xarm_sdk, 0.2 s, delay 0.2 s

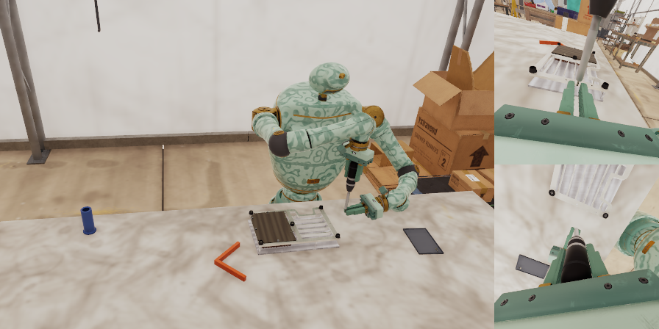R 469 25 240, 0 0 -100, -82 -57 0, 34. L 469 36 78, 3 -99 -15, -100 -3 0, 9. Base. Camera 1696 -625 1013, -86 17 -49, 17 98 4
right.set_servo_cartesian([469.1, 24.6, 239.5, 179.8, -0.2, -55.2])
right.set_gripper_position(264)
left.set_servo_cartesian([469.4, 36.2, 78.2, -180.0, -81.4, -88.3])
left.set_gripper_position(71)
base.move(0.0, 0.0, 0.0)

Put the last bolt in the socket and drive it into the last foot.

right.set_servo_cartesian([479.8, 18.3, 243.9, 179.8, -0.2, -55.2])
right.set_gripper_position(0)
left.set_servo_cartesian([481.7, 71.6, 78.6, -200.6, -73.8, -65.7])
left.set_gripper_position(109)
